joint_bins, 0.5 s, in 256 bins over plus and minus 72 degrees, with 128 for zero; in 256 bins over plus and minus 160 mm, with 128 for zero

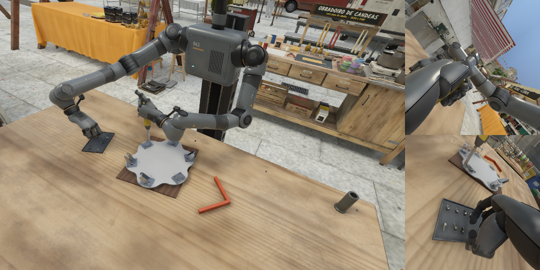R joints 42 41 -20 52 86 -91 -93, 601 -345 29, 0 2 -100, -4 100 2, 3, tips 17 32 107, 25 60 109, 6 44 75, -13 41 67. L joints 20 10 -27 95 115 -61 10, 425 -149 234, -71 -69 15, -71 69 -16, 0, tips 69 -94 79, 24 -41 74, 6 -39 72, -13 -36 68. Torso joints 638. Camera 1036 405 690, -72 -30 -63, -46 88 11

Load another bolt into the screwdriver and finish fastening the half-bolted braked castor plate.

128 128 128 128 128 128 128 9 128 128 128 128 128 128 128 128 128 128 128 128 128 128 128 128 128 128 127 0 128 128 128 128 128 128 128 128 128 128 128 128 128
